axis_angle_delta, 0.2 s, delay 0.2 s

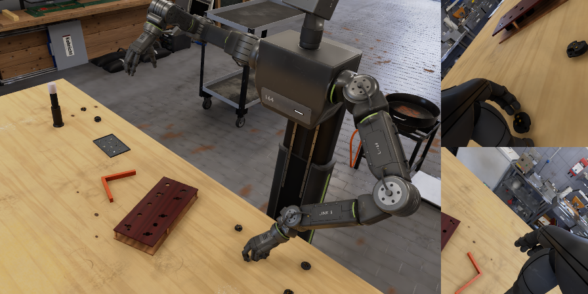R 357 -428 1204, 0 0 -100, 100 0 0, 81, tips 13 -10 103, 18 89 104, 3 89 105, -11 90 102, -24 88 86. L 372 147 773, 1 -1 -100, -79 61 -2, 42, tips 13 -12 105, 20 -66 105, 6 -66 106, -8 -33 55, -18 -33 50. Base. Camera 1133 597 1787, -63 -53 -57, -68 73 8

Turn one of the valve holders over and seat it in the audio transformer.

right position: 0.0 0.0 0.0
left position: 0.0 0.1 -0.1; rotation: 0.49 -0.87 0.03 0.2; gripper: 1.9; thumb: 0.0 -0.6 0.0; index: 0.0 0.9 0.0; middle: 0.0 1.0 0.0; ring: 0.0 0.0 0.0; little: 0.0 0.0 -0.1
